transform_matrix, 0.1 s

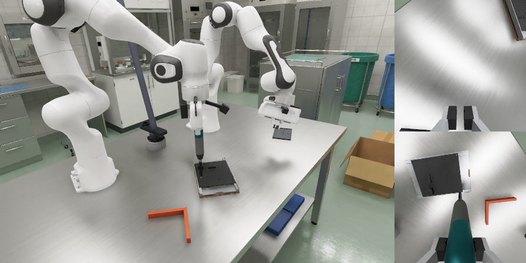R 441 -124 265, 0 1 -100, 69 -73 -1, 31. L 482 395 107, 9 -54 -83, -79 -55 27, 8. Camera 964 -656 585, -64 65 -41, 73 69 -5
right matrix: 0.727 0.686 -0.003 0.441 0.686 -0.727 0.011 -0.124 0.006 -0.010 -1.000 0.265; gripper: 0.031
left matrix: 0.600 -0.794 0.093 0.482 -0.637 -0.546 -0.544 0.395 0.483 0.267 -0.834 0.107; gripper: 0.008

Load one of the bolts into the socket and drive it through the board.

right matrix: 0.715 0.699 -0.007 0.437 0.699 -0.715 0.004 -0.131 -0.003 -0.008 -1.000 0.255; gripper: 0.000
left matrix: 0.689 -0.722 0.065 0.470 -0.648 -0.653 -0.391 0.446 0.325 0.227 -0.918 0.099; gripper: 0.009
